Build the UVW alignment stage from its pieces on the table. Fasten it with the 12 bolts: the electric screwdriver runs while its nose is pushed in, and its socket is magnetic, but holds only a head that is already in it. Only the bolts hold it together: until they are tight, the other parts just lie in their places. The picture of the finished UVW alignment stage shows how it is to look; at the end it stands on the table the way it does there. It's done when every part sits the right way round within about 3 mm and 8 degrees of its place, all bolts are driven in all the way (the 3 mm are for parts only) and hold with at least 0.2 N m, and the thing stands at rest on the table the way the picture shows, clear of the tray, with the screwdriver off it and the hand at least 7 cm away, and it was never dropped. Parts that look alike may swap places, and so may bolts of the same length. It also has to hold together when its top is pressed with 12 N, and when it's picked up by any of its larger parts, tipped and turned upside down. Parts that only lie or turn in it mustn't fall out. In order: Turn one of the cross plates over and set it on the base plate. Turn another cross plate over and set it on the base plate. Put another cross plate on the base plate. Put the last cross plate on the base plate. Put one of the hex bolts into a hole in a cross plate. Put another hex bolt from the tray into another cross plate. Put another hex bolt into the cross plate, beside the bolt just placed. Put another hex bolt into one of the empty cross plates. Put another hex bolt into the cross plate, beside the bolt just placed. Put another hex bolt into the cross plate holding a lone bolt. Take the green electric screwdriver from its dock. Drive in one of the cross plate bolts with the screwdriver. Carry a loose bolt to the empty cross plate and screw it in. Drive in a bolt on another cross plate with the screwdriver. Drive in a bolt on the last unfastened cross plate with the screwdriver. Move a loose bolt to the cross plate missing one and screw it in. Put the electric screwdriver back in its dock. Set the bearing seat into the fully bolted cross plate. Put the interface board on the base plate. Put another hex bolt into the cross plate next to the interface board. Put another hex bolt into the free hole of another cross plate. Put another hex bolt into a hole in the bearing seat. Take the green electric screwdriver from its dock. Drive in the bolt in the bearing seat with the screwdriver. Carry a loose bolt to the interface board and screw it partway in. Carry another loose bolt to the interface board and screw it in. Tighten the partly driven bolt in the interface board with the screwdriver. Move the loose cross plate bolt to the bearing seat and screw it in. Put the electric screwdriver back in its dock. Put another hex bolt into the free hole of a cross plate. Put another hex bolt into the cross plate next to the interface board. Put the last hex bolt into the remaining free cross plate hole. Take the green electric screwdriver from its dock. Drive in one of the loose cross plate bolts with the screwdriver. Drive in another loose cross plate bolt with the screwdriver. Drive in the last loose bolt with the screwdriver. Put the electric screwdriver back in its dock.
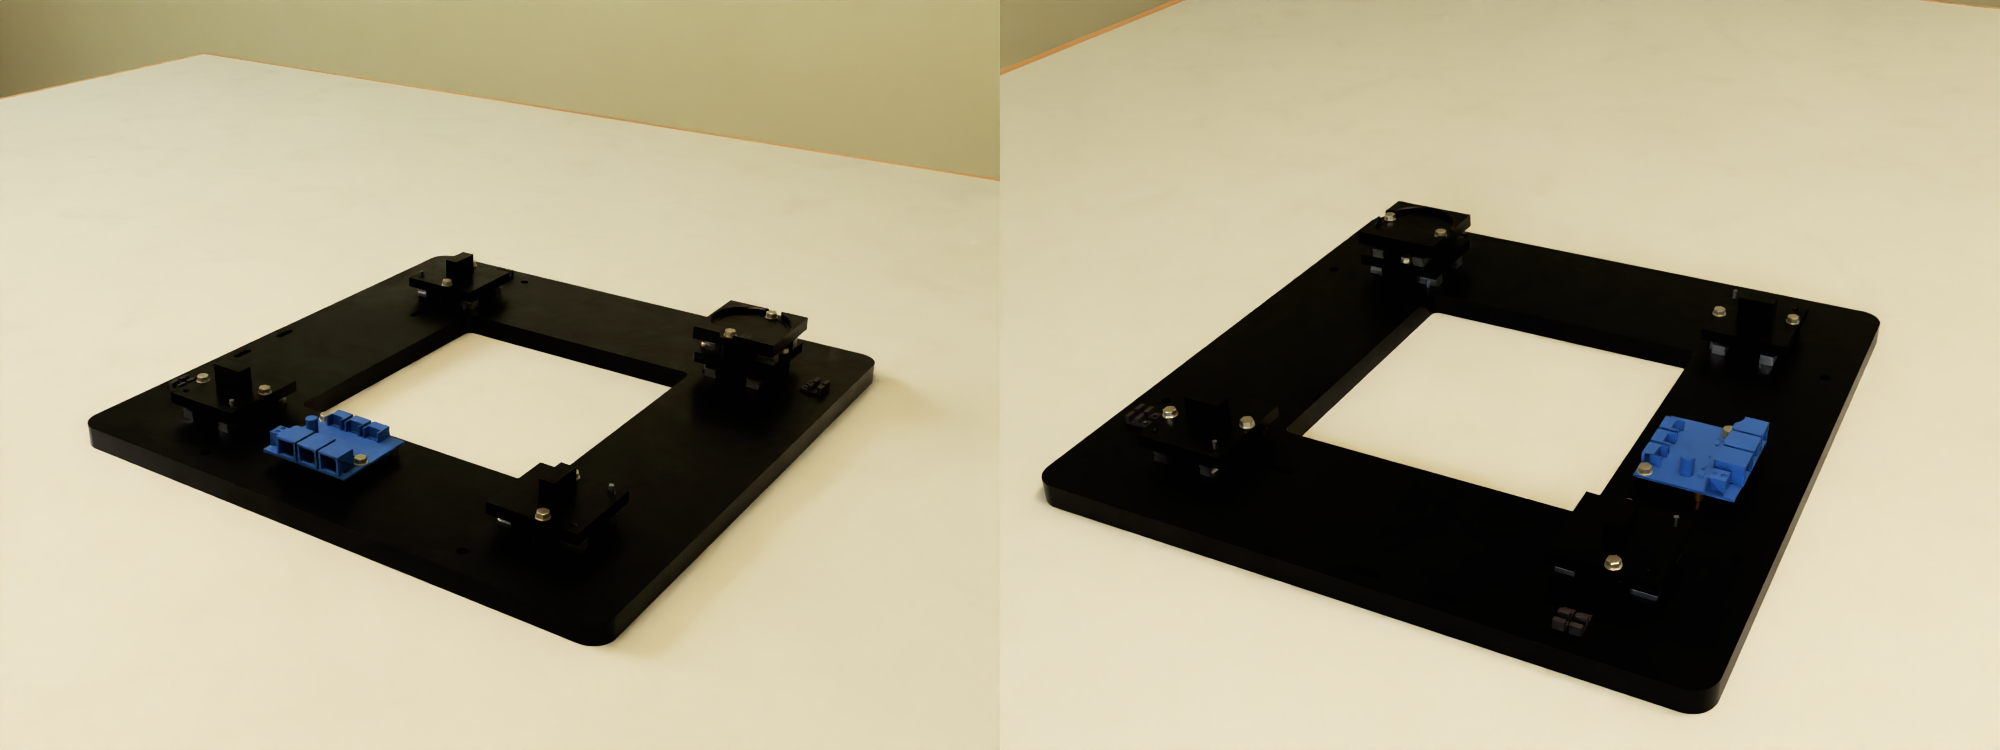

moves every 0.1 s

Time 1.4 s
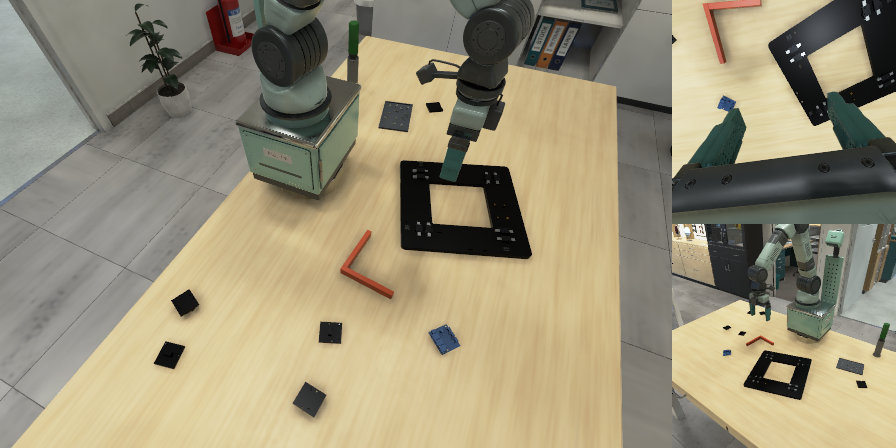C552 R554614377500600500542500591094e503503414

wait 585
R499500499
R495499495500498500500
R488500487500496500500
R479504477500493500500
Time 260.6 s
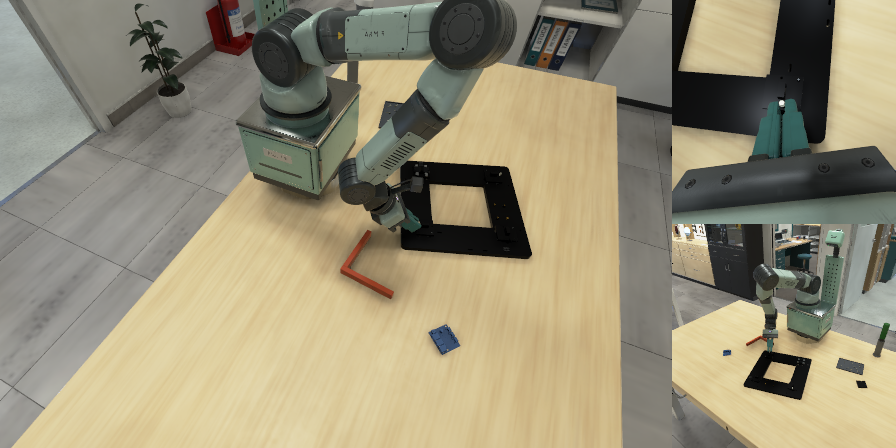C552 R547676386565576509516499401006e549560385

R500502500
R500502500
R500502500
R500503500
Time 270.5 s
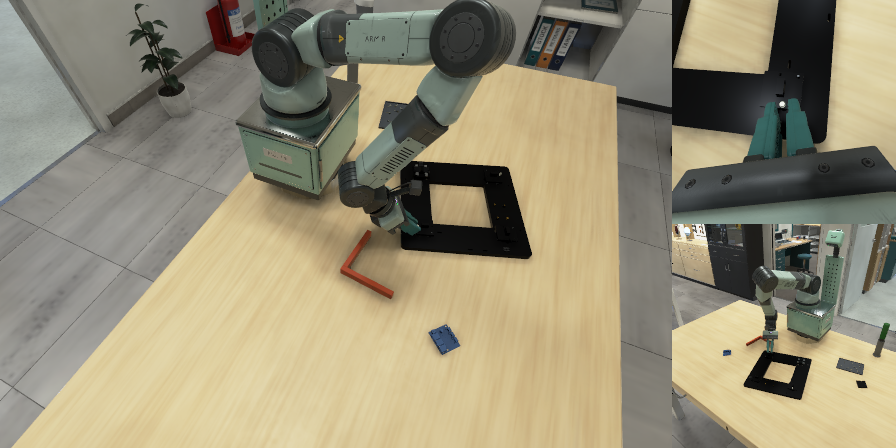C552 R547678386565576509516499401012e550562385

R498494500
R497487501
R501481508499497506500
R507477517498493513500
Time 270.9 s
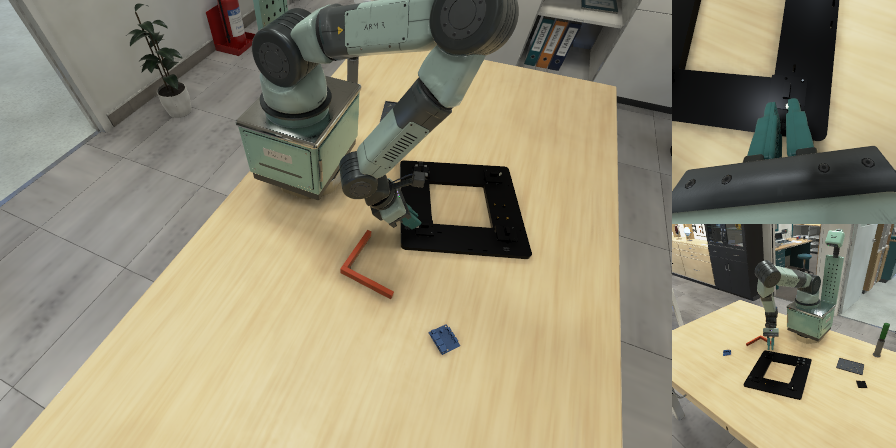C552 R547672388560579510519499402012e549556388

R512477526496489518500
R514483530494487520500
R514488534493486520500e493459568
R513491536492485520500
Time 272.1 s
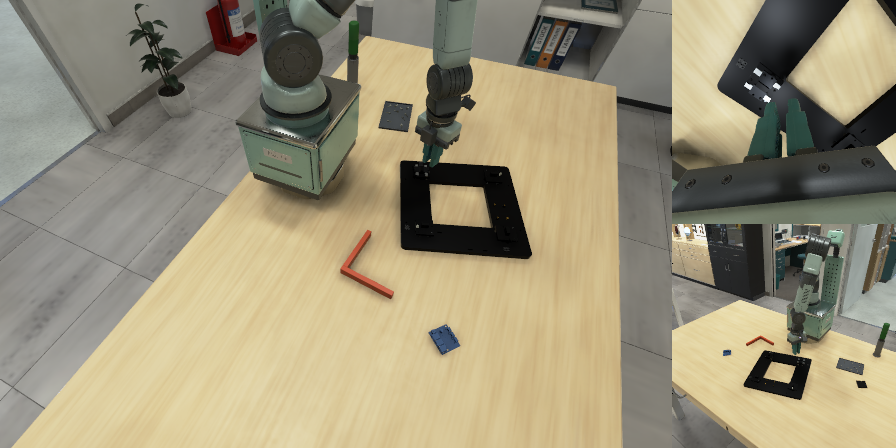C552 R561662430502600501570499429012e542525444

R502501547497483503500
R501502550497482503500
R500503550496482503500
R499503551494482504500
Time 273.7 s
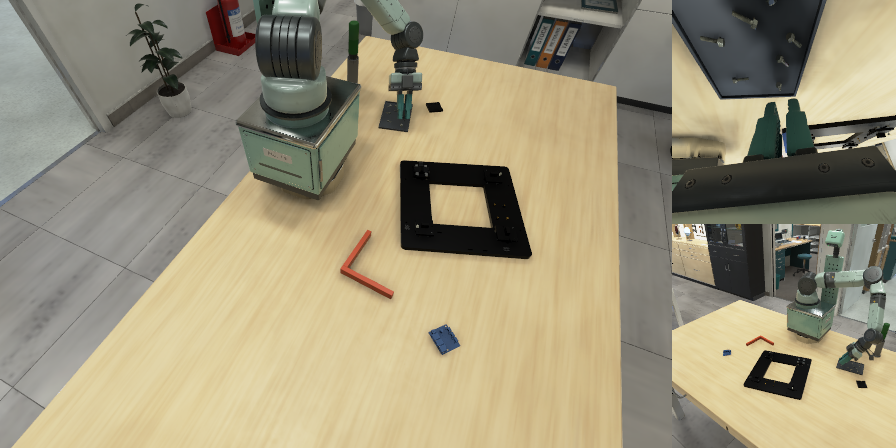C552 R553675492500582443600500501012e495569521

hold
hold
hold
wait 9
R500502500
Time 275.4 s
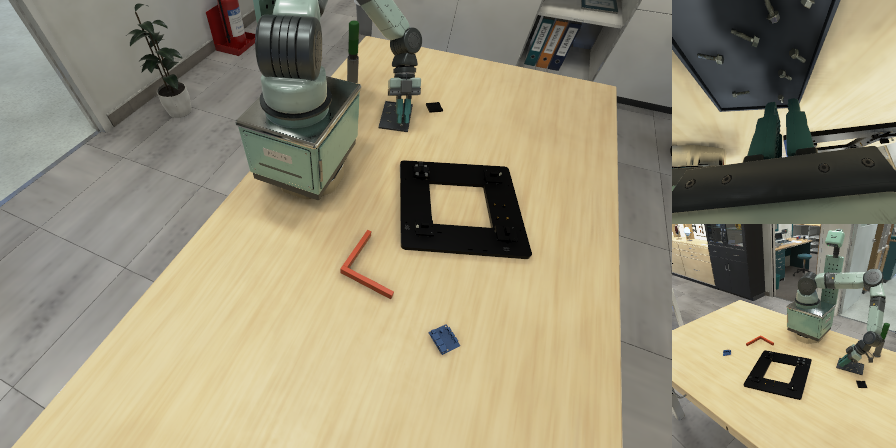C552 R553680492500582443600500500012e496572522

R499508500
R500504501
hold
hold
R500501500500500500494
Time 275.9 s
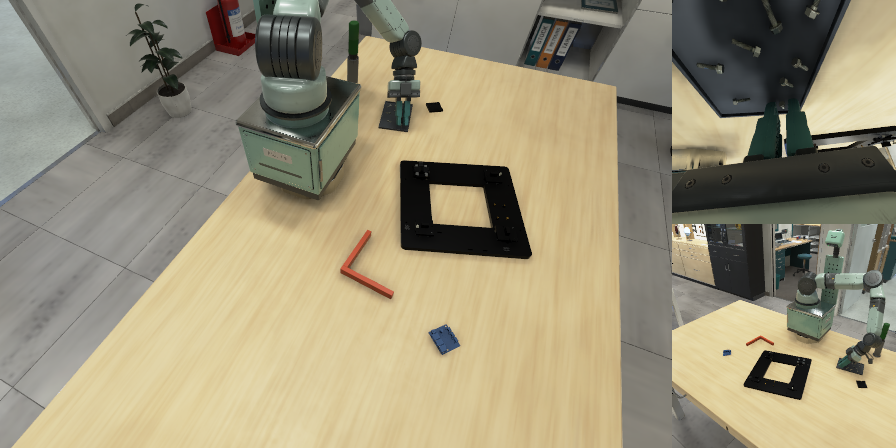C552 R552681492500582443600500500012e496574522

hold
hold
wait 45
R500500500
R499494500
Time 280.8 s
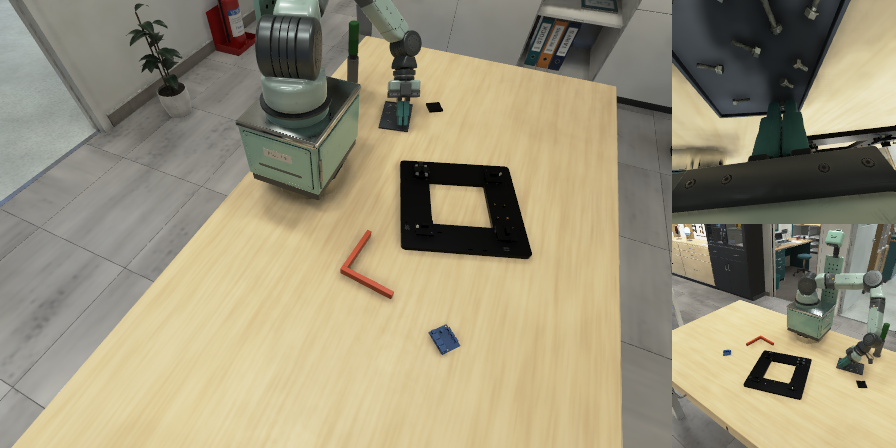C552 R552681492500582443600500500006e496574522

R499486498501499500500
R504476490505495500500
R509470480509490500500
R513474468513486501500
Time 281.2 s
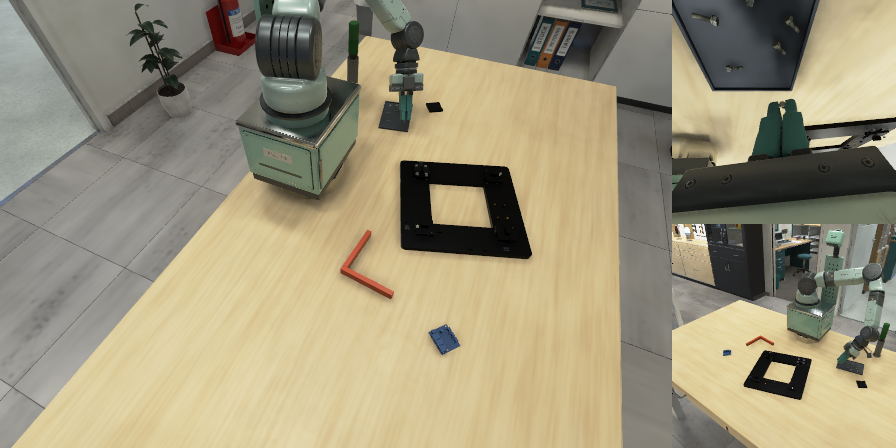C552 R554672488504586449600500508006e497562519

R516480458515483502500
R517486457516483503500
R517489459516483504500
R514492463514484505500
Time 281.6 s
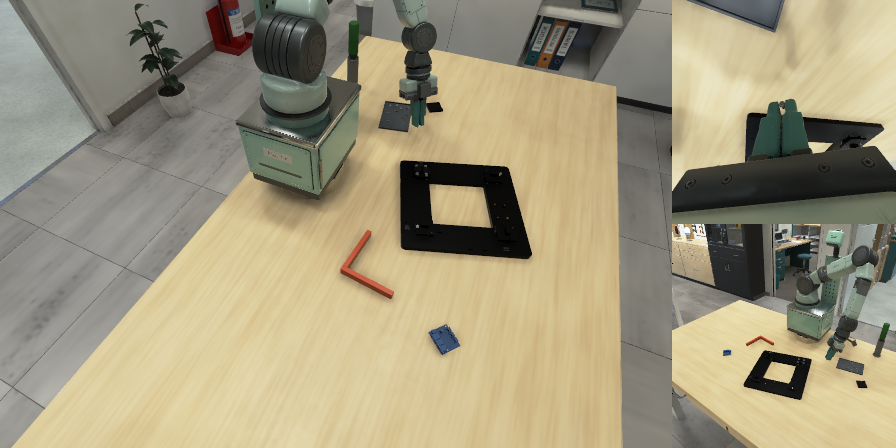C552 R560666470511595472595499532006e518538498

R512493464513486505500
R510494466512487505500
R510495466511487505500
R508495466511487506500
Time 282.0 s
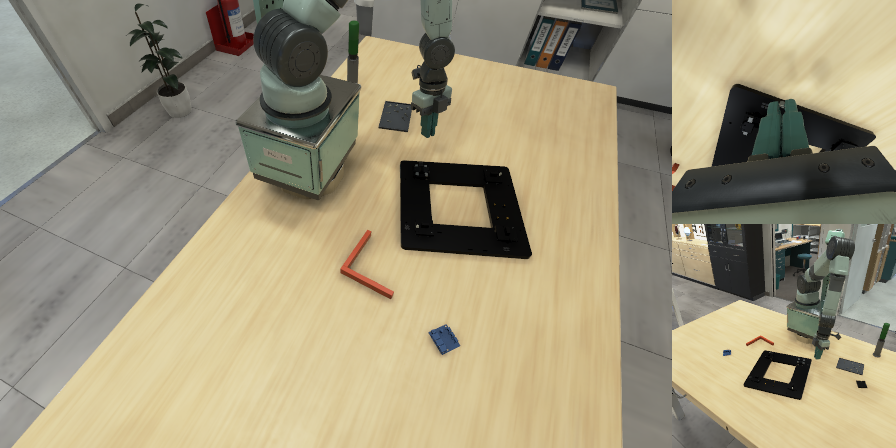C552 R565663456508599491586498550006e537527465

R507496466511487507500
R506497463511486508500
R505498459511485509500
R503500454512483511500
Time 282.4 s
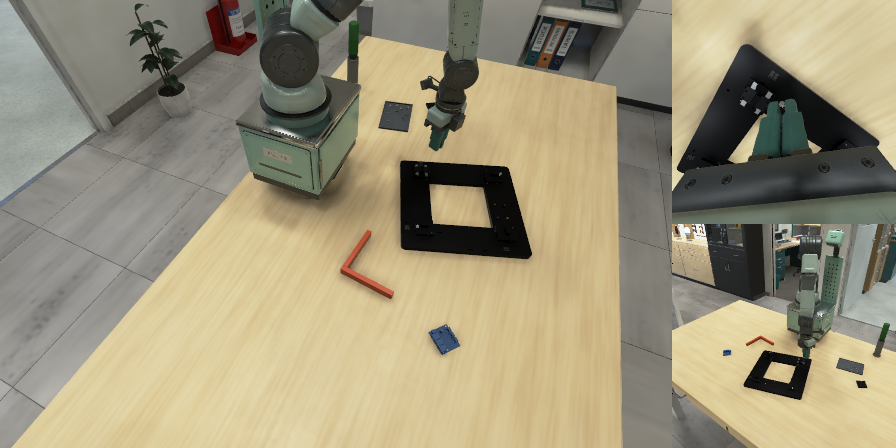C552 R567662441497600508574497567006e543526432

R503501449513481513500
R501501447513480515500e505524434
R498502448512479516500
R495505448510479517500
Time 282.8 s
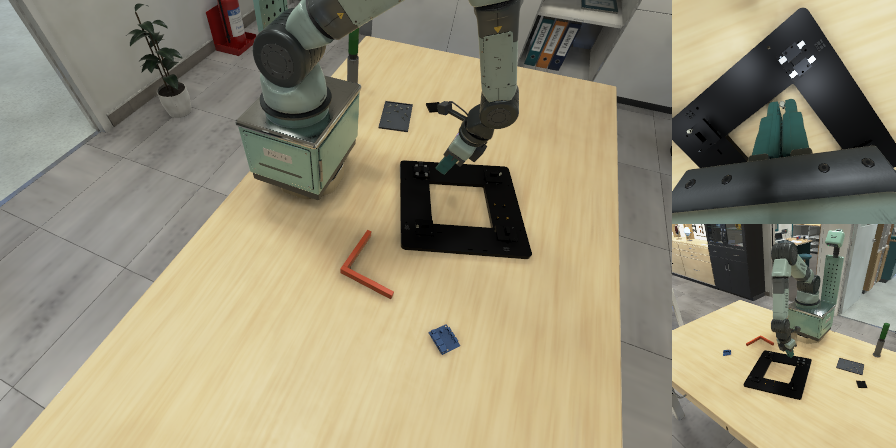C552 R567662419472594522552496585006e545535405

R492507447509479518500
R489510449507479518500
R487513448506479518500
R488517456504481516500
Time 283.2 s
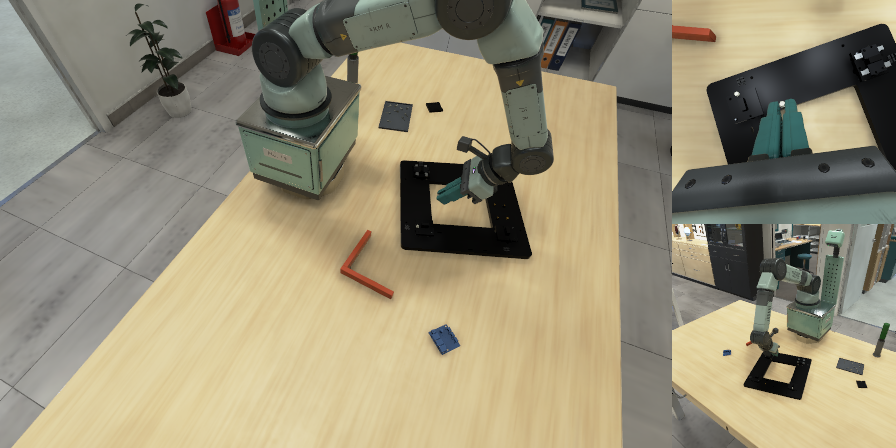C552 R562666397443580519524494597006e551552394

R489521466503485514500
R492520480501490509500
R497517492
R501509500
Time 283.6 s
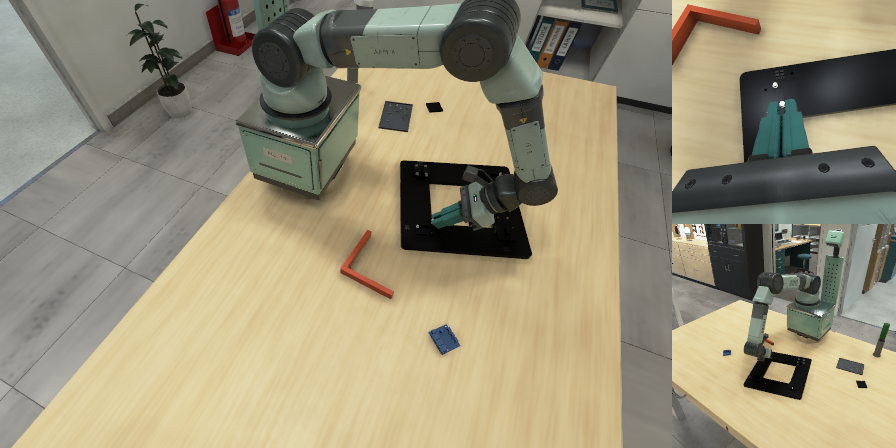C552 R559674387430571512511493599006e555565392

R500504501
hold
R500500500
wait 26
R500501500
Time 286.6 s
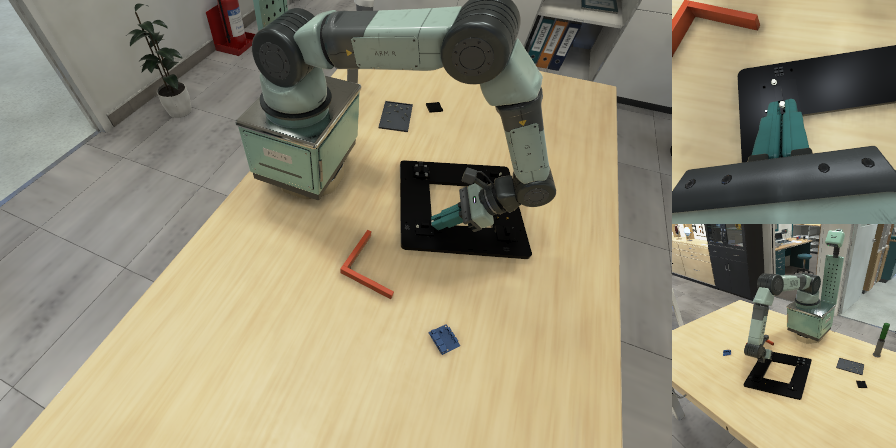C552 R559675387430571512510494599006e555566392

R501503500
R502503500
hold
R501502500
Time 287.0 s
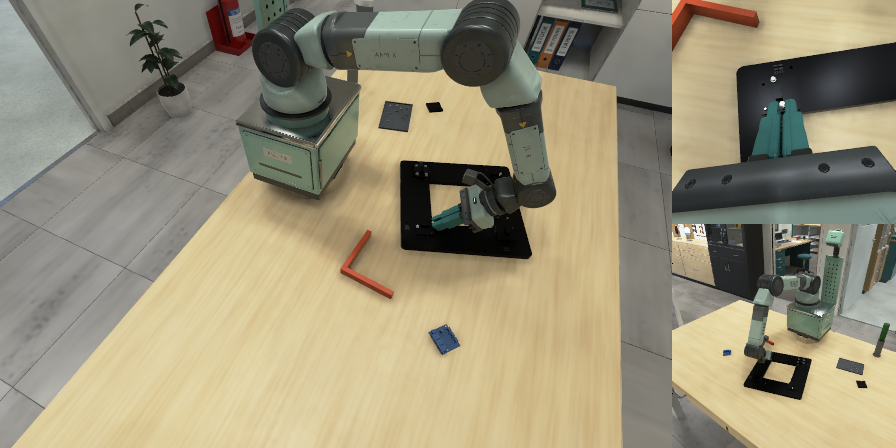C552 R560676387430571512510494599006e556567392

R500503501
R500503501
R500502500
hold
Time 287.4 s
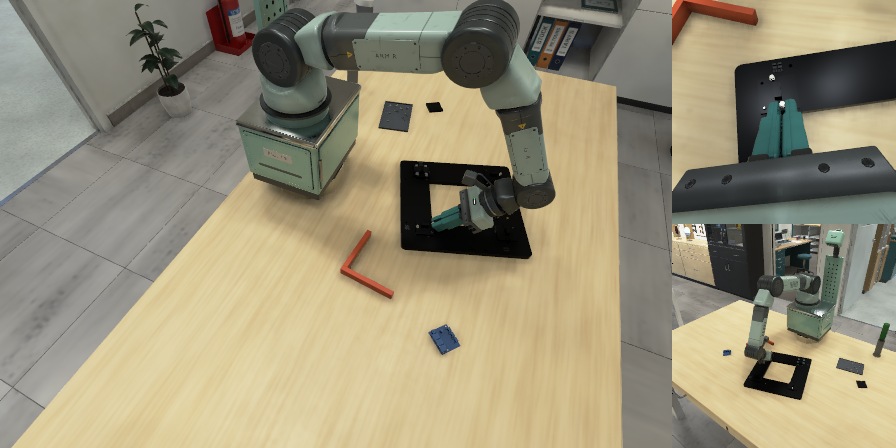C552 R560677387430571512510494599006e556568392

hold
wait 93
R500502500
R500504500500500500506
hold
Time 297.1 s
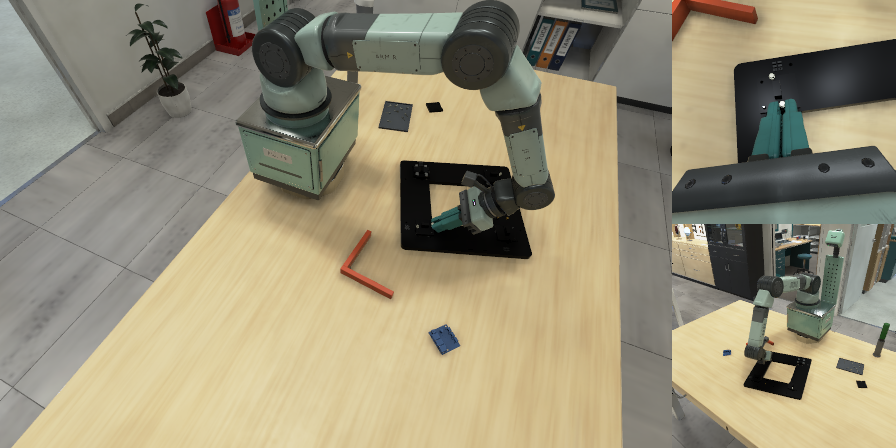C552 R560678387430571512510494599006e556569392

hold
hold
hold
Re496503491
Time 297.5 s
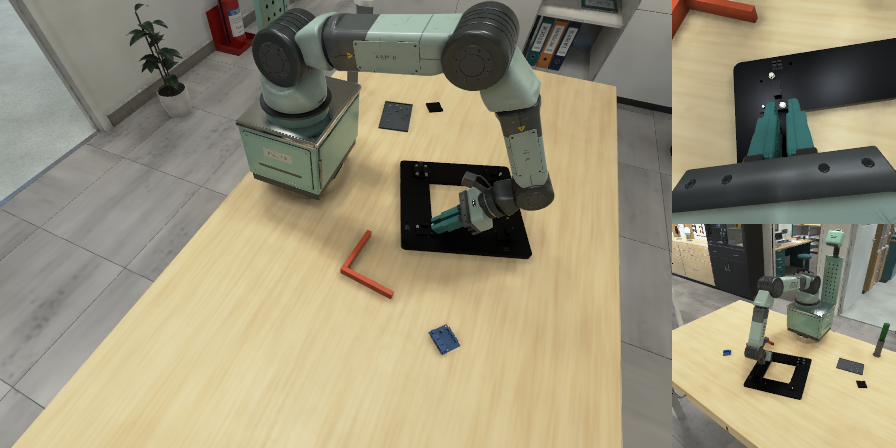C552 R560678387430571512510494599012e556569392

Re492505483
Re489506477
Re485509471
R502496499
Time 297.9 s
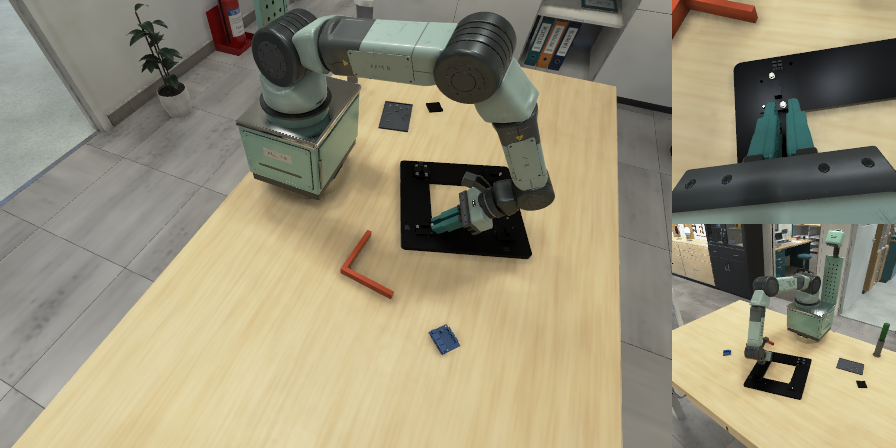C552 R560678387430571512511494599012e552571385

R504489501e496496495
R507481508500502497500
R508474520499506493500
R512474533498510488500
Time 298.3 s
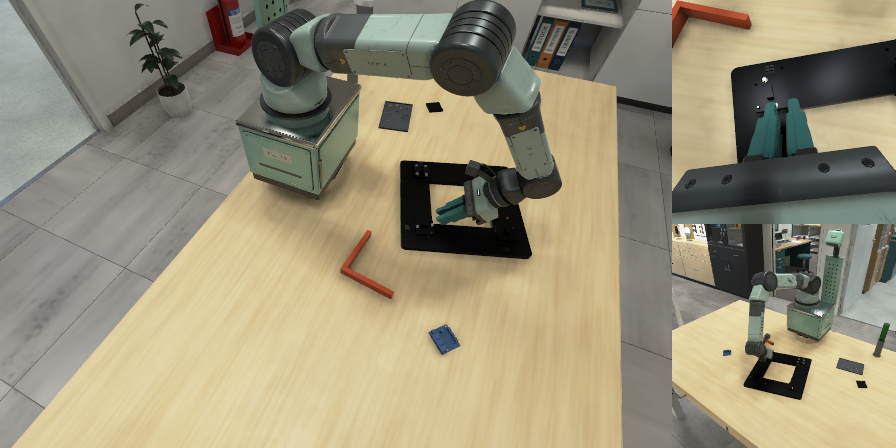C552 R562671391435574514514494599012e550563384

R514481541497512485500
R514487546496513484500
R511490548495513484500
R508491551494514484500
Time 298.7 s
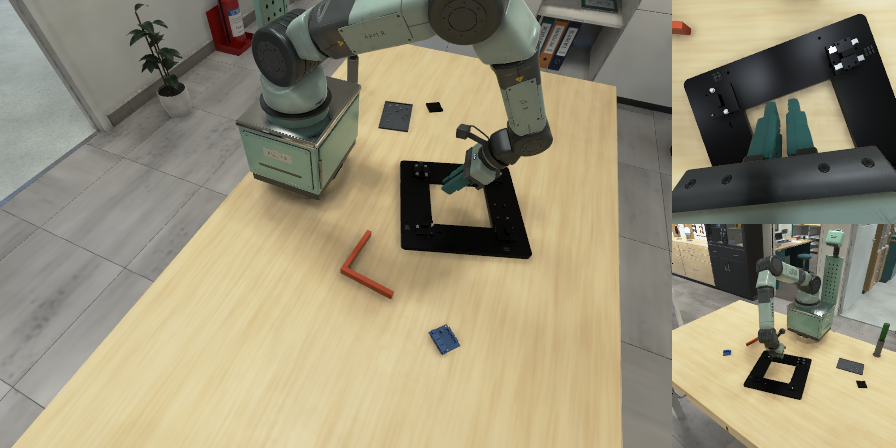C552 R568664410456588518531495595012e546547391

R505493549494514484500
R504495549493513484500e496471534
R503498550493512485500
R501499551492512486500
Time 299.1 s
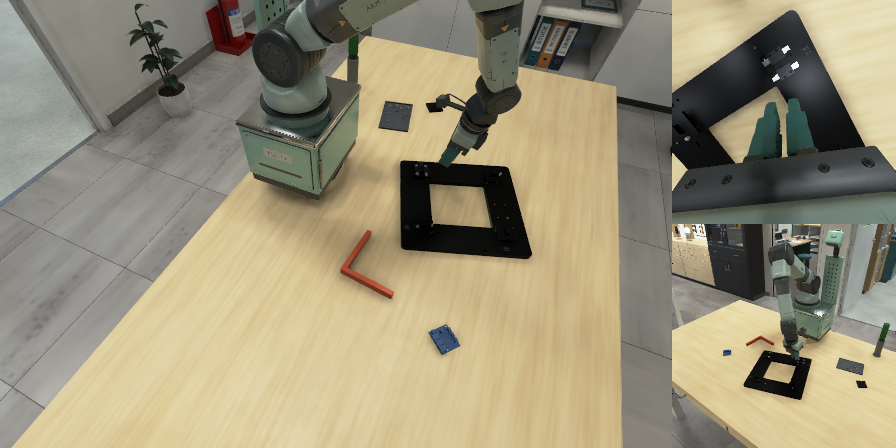C552 R570662431481597514547496588012e545534406

R499499549491513486500
R498499546491512487500
R497499543492511488500
R496500539492510489500
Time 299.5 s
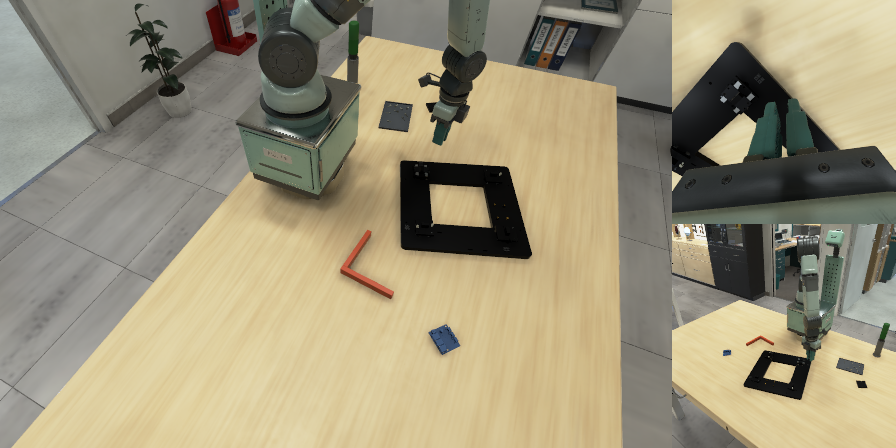C552 R570662451501600503562497579012e544527438

R495501537491509490500
R495502537491509491500
R494502537491509492500
R493503537491509492500
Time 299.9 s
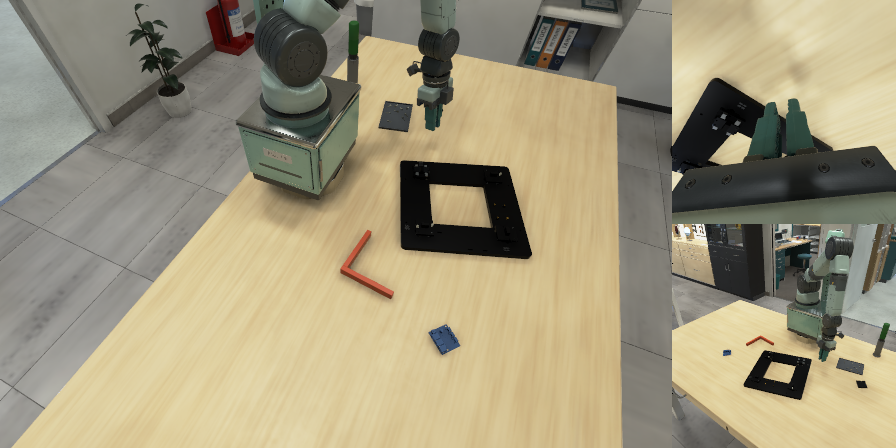C552 R568662467513598489572498570012e534528471

R491504536491509492500
R489506538490509492500
R487507540489509492500
R485508542488510491500
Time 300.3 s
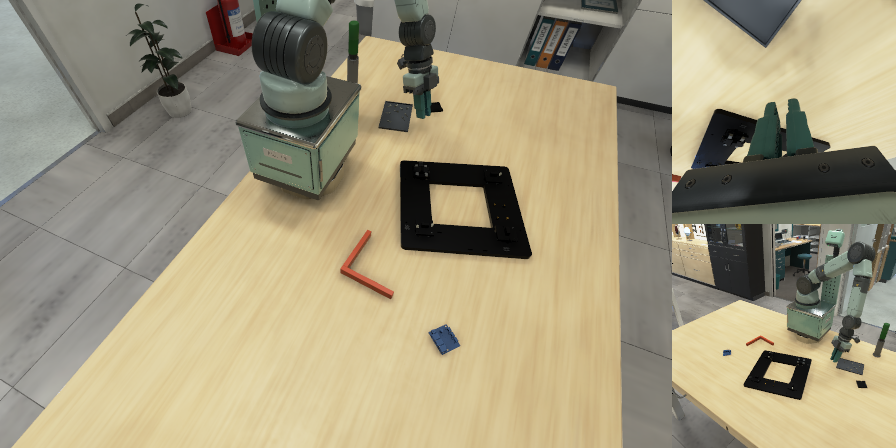C552 R564665482521594472581499559012e515537499

R483510541487510491500
R483514537488509493500
R483518533489508495500
R487518523492506496500e483534518
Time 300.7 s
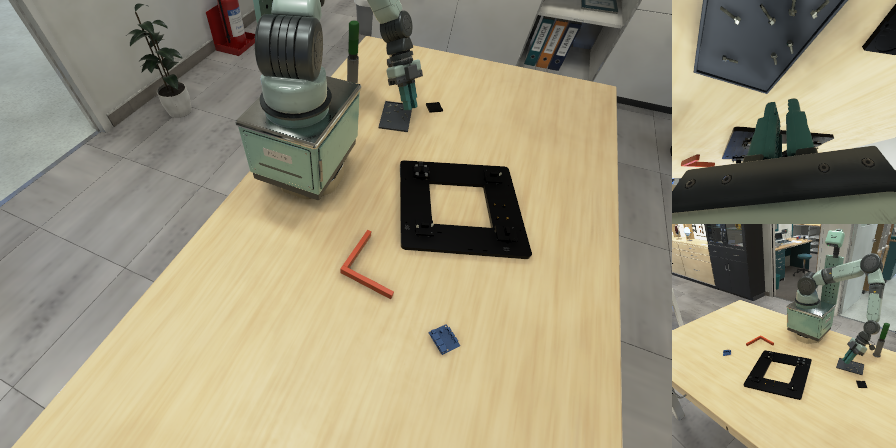C552 R557670499525584453588500547012e496554516

R493515512496503498500
R497511504
R499505501500500500500
R500501501500500500500
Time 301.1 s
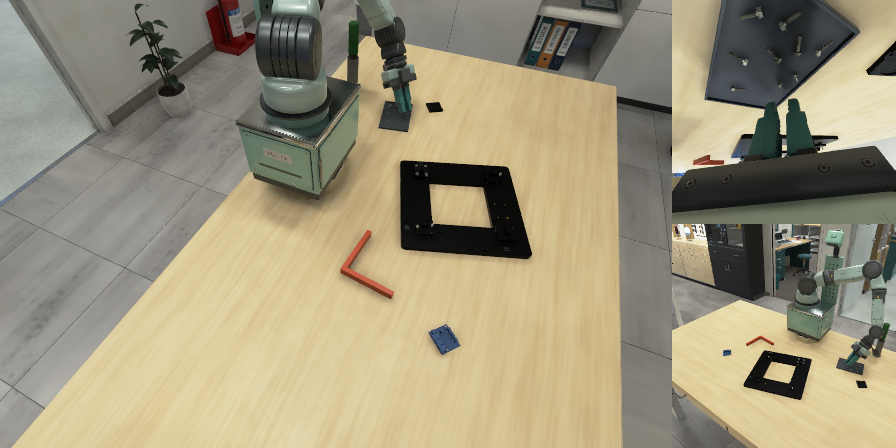C552 R555675502526582449589500545012e495560519

hold
hold
hold
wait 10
R500505500
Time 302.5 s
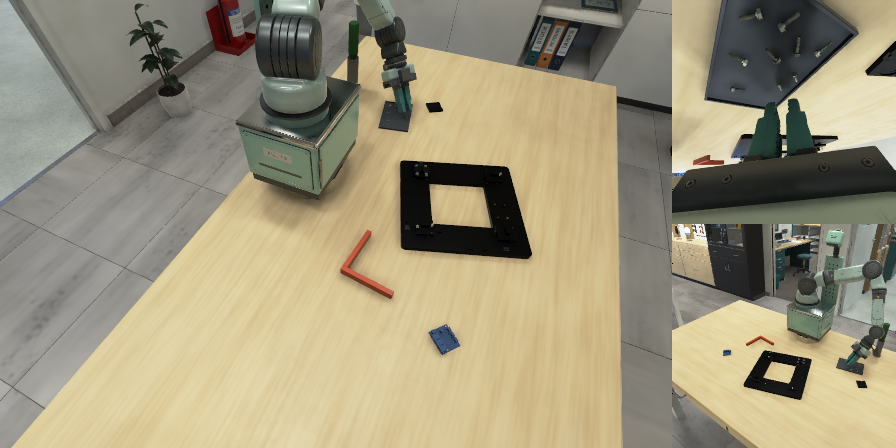C552 R556675502525582449589500545012e495560519

R500511500
R500514499
R500512499
R500509500
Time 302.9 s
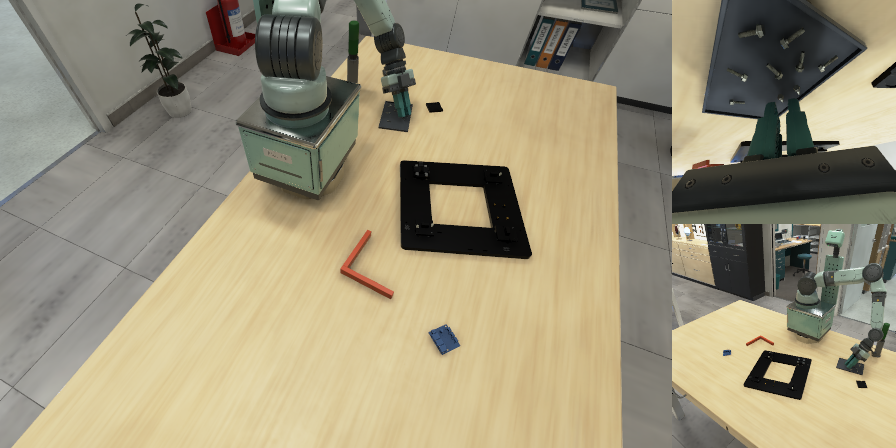C552 R556680502525582449589500545012e496565520

R500506500
R500503500
hold
R500501500500500500494
hold
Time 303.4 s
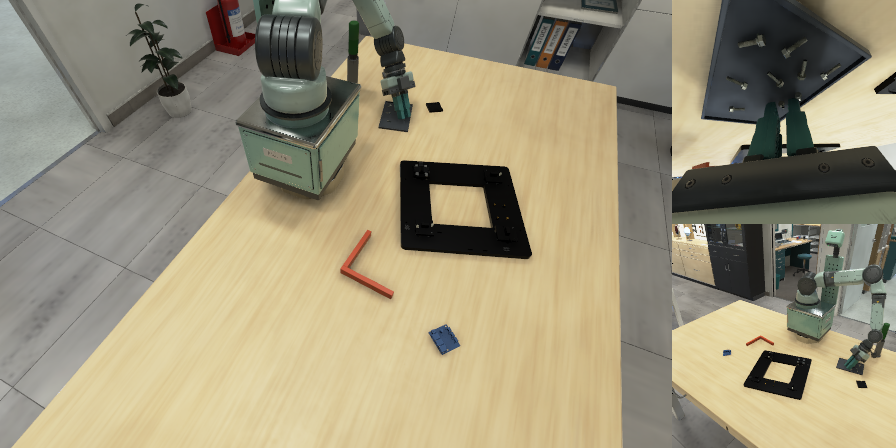C552 R556681502526582449589500545012e496566520

hold
hold
hold
hold
R500501500500500500497
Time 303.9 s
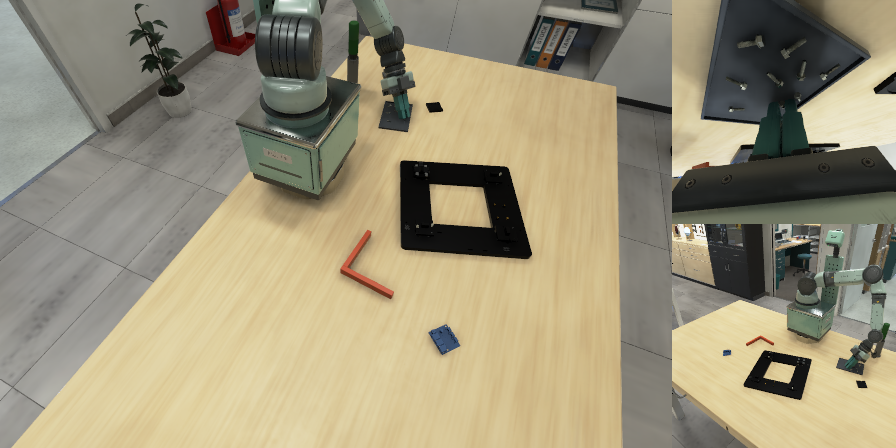C552 R556681502526582449589500545006e496566521

hold
hold
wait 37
R500497499
R500490499
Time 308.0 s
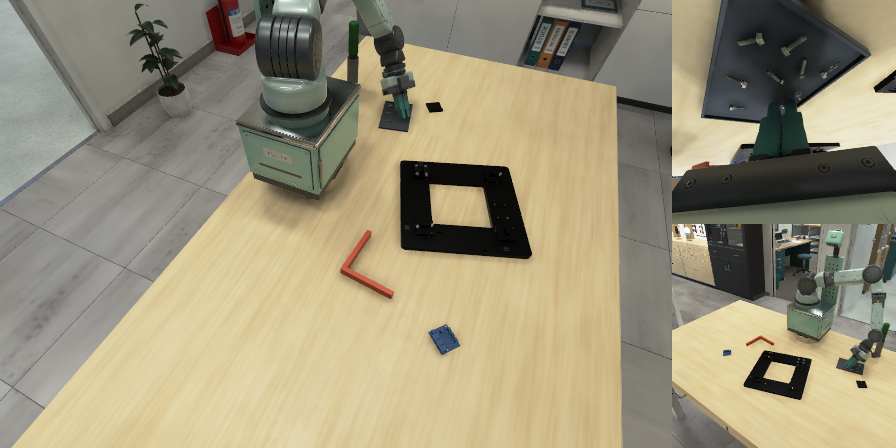C552 R556680502526582448589500545006e496566520

R506481495502501501500
R517474488506503503500
R528474480510504504500
R534479475513505505500
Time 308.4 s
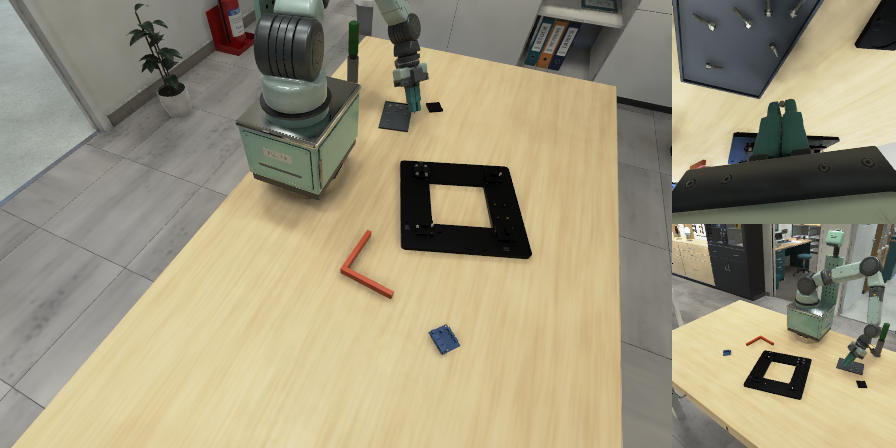C552 R564670496520588457591499541006e504554514

R537483470514506505500
R536487467515506505500
R534490465515506505500
R533492464514506504500
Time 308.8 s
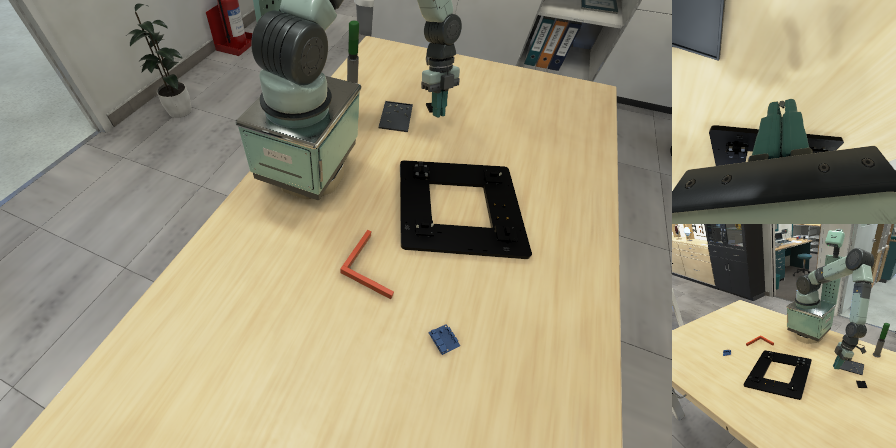C552 R579665481511596475595498532006e526541494

R531494463514506503500
R530495461515506503500
R529495457515506503500
R527496457515505503500
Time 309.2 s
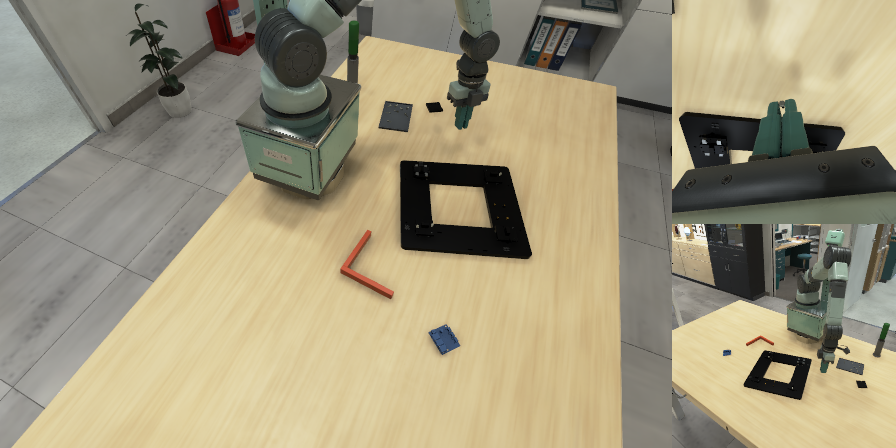C552 R591663464505600496597496523006e544535466

R526497453515505503500
R524498452515505502500
R520499453514505502500
R518500451514505501500
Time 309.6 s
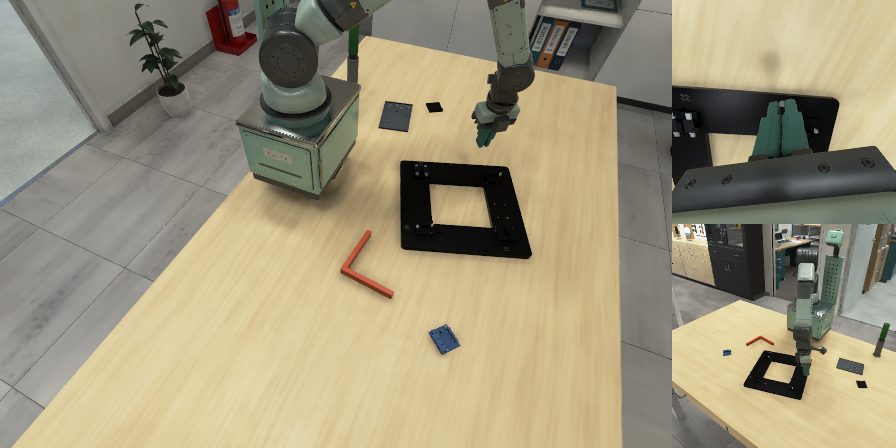C552 R600662444503599517599494515006e552537434

R515501451515505501500
R513502451515505501500
R511502450514505501500
R509503450513505500500
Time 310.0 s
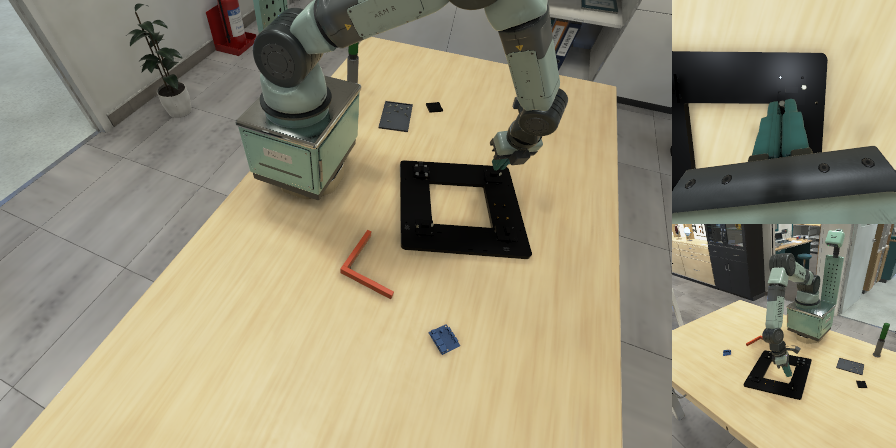C552 R605663423504593537600493507006e552544406

R507504449514505500500
R505505449514504499500e488530446
R502506449513504499500
R500507447513504499500
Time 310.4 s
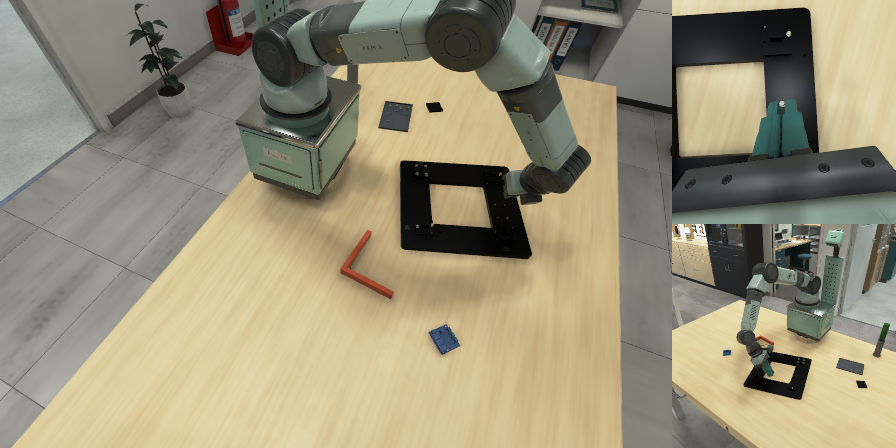C552 R606665400508584554600491499006e547556384

R499508449513504499500
R497510449513504499500
R495512453512504499500
R494516460510503498500
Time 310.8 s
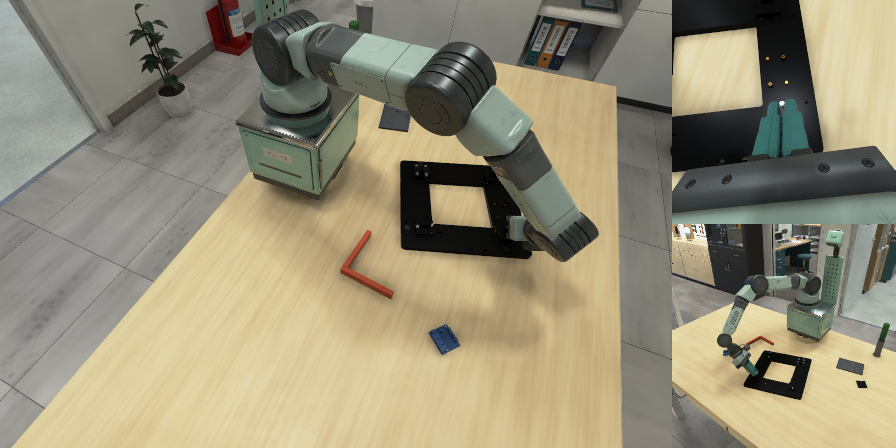C552 R604669379513572568599490491006e541574370

R496516475506502499500
R498516489503501500500
R500511498
hold
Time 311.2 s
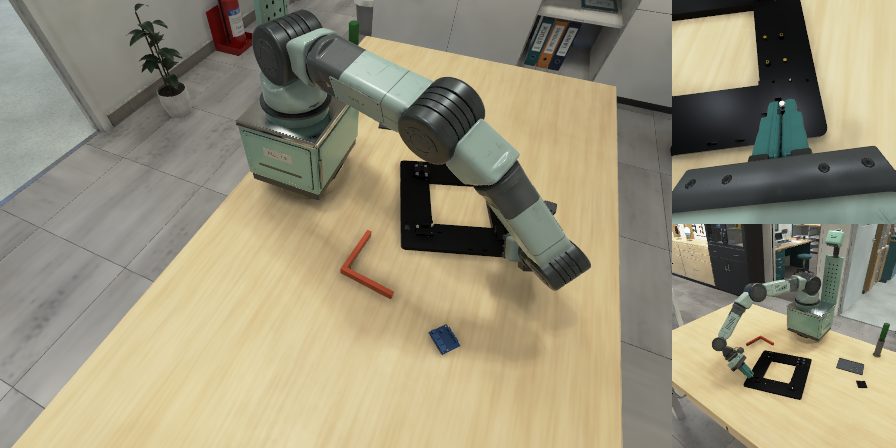C552 R603675375514569571599490490006e539585367

hold
hold
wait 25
R500501500
R500502501500501502500
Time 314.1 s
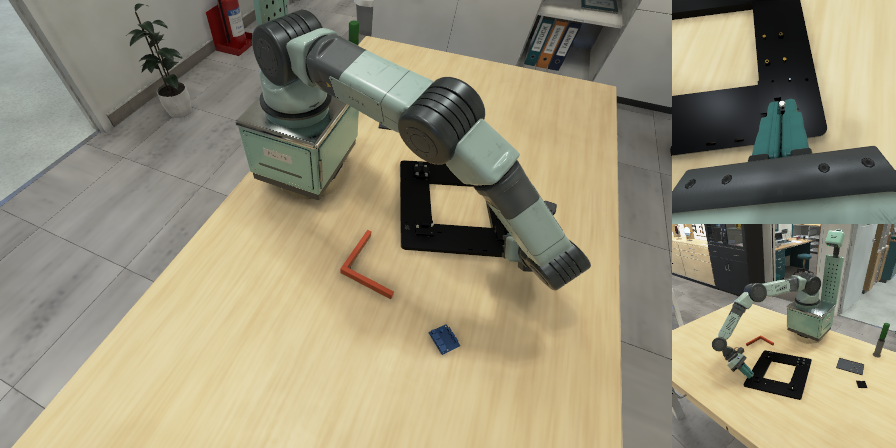C552 R603675375514569571599490490006e539585367

R500503501501501504500
hold
R500502500
R500502500
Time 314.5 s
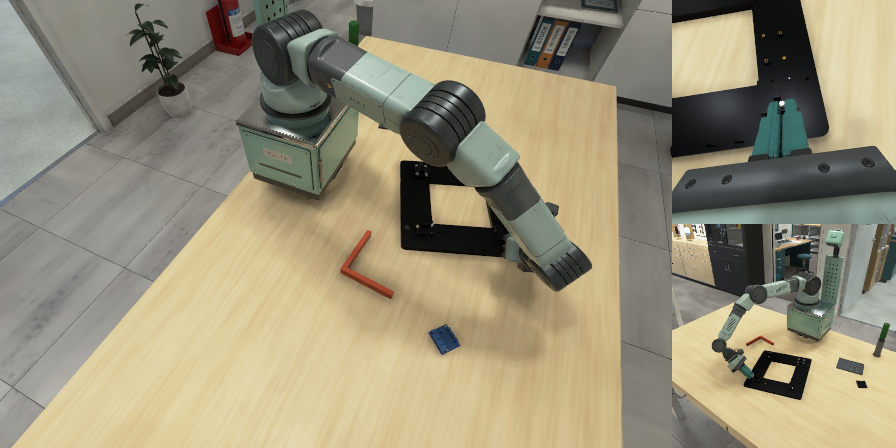C552 R603676375512569571599494489006e540587368

R500503501
R500503501
hold
R500503500
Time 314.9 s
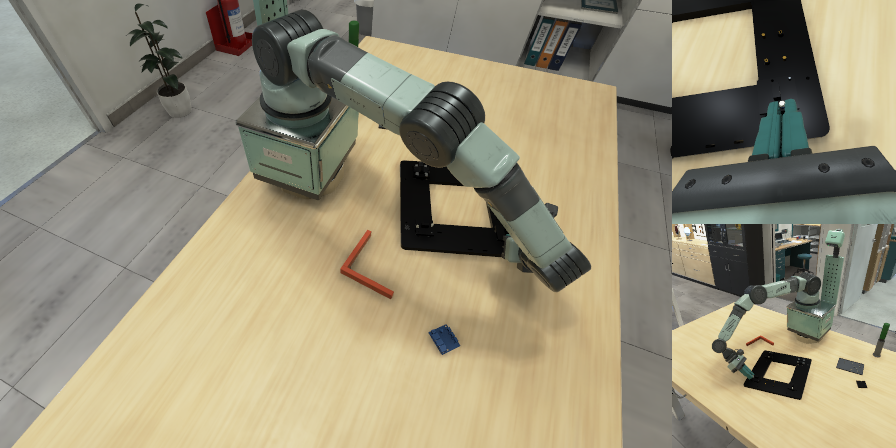C552 R603677375512569571599494489006e540587368

hold
hold
hold
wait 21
R500502500
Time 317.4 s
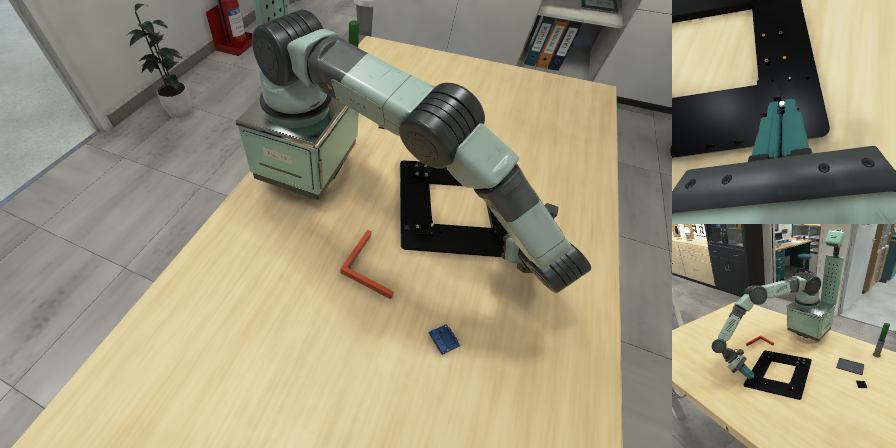C552 R603677375512569572599494489006e540588368

R500500500
R500498500
R500498500499500501500
R500499500499499502500
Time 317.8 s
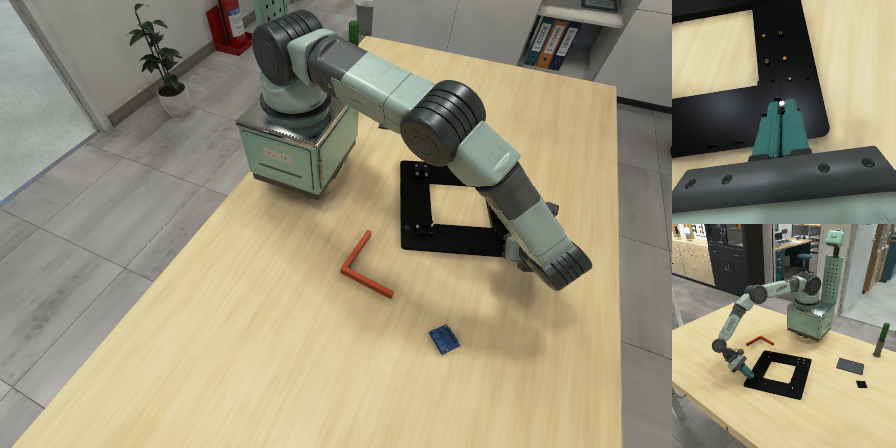C552 R603676375512570571599494489006e541587368

R500501500
R499502500
R499503500
hold
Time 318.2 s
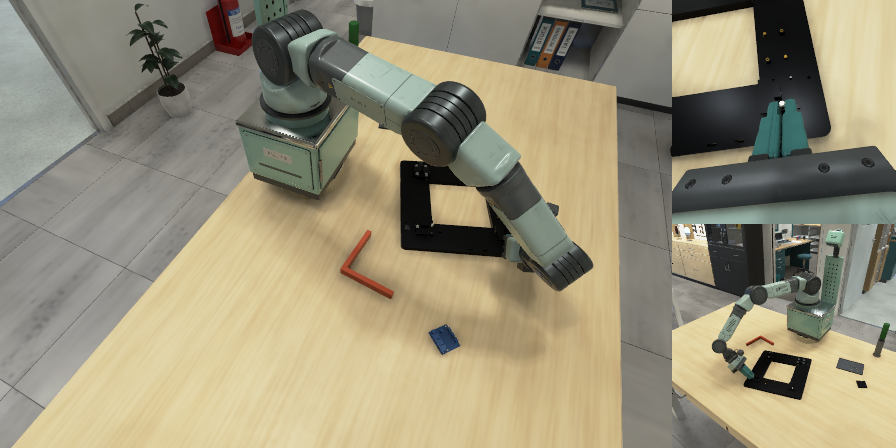C552 R603677375511570571599495490006e541588368

R500502500
hold
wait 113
R500501500
R500502500500500500506
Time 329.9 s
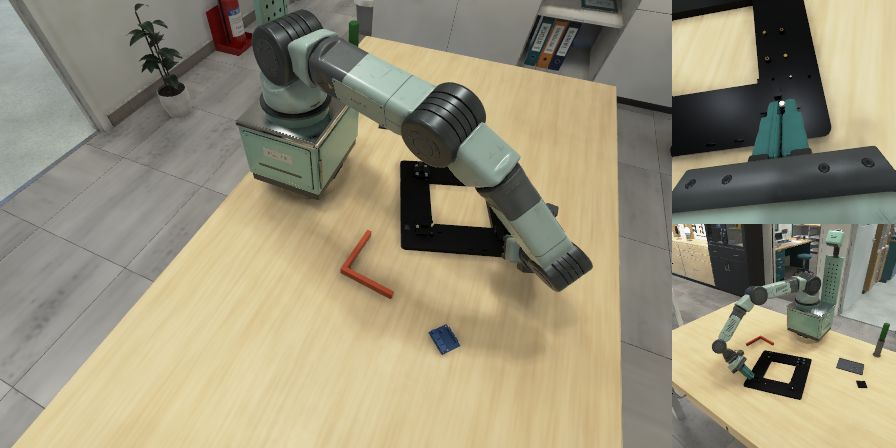C552 R603678375511570571599495490006e541588368

hold
hold
hold
hold
